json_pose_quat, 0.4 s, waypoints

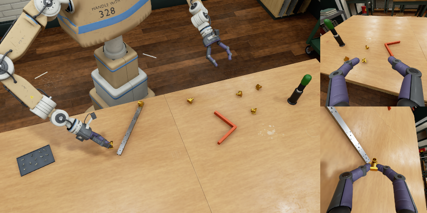R 446 -369 82, 61 45 -66, 79 -20 58, 8, tips 0 -13 145, 0 11 145. L 499 297 187, 87 -16 -47, -18 -98 0, 70, tips 0 44 146, 0 -43 147. Base. Camera 1005 -580 1131, -43 40 -81, 67 74 1
{"right": {"position": [0.446, -0.369, 0.082], "rotation": [0.051, 0.658, 0.629, 0.411], "gripper": 0.008, "thumb": [0.000, -0.013, 0.145], "index": [0.000, 0.011, 0.145]}, "left": {"position": [0.499, 0.297, 0.187], "rotation": [0.045, 0.853, -0.078, 0.514], "gripper": 0.070, "thumb": [0.000, 0.044, 0.146], "index": [0.000, -0.043, 0.147]}, "base": [0.000, 0.000, 0.000]}

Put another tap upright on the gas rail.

{"right": {"position": [0.453, -0.354, 0.075], "rotation": [-0.044, 0.802, 0.408, 0.434], "gripper": 0.000, "thumb": [0.000, -0.004, 0.142], "index": [0.000, -0.001, 0.139]}}
